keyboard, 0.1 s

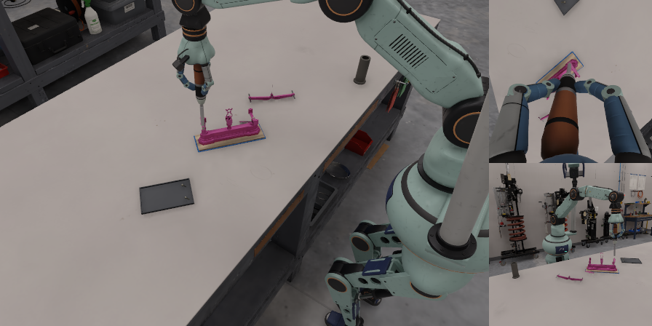R -129 593 857, -3 100 1, -60 -3 80, 22, tips 0 -26 145, 14 6 143, -14 7 143. Base. Camera 836, 0 73 69, 100 1 0

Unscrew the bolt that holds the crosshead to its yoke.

> e7 x14
